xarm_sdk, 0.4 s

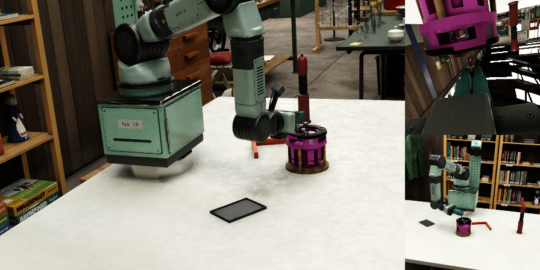R 405 66 153, 24 96 -15, -97 24 -1, 8. Camera 847 -1475 603, -41 86 -29, 91 40 -8
arm.set_servo_cartesian([405.4, 66.0, 153.3, -177.0, 81.3, -101.1])
arm.set_gripper_position(73)

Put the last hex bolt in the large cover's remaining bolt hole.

arm.set_servo_cartesian([382.7, 73.7, 149.8, -173.7, 81.4, -97.3])
arm.set_gripper_position(1)
